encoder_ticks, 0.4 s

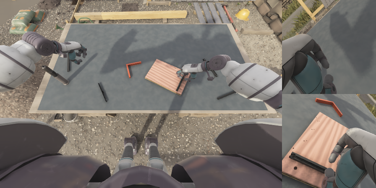R joints 31 65 -39 107 84 -49 -36, 531 -322 50, -7 2 -100, 53 85 -2, 6, tips 25 39 133, 26 77 135, 9 55 93. L joints 32 69 -29 110 60 -50 12, 622 412 157, 1 1 -100, -94 34 -1, 8, tips 24 -38 133, 26 -78 135, 9 -54 93. Torso joints 533. Base. Head 0 68. Camera 130 0 724, 38 0 -93, 0 -100 0
2397,2785,1608,3261,3006,1488,1635,6,25,39,133,26,77,135,9,55,93,2410,2837,1715,3300,2729,1478,2185,8,24,-38,133,26,-78,135,9,-54,93,533,0,0,2048,2049,2820

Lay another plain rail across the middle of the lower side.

2409,2786,1612,3264,3017,1470,1628,7,25,39,133,26,77,135,9,55,93,2372,2822,1748,3305,2569,1429,2423,8,24,-38,133,26,-78,136,9,-54,93,533,0,0,2048,2049,2820
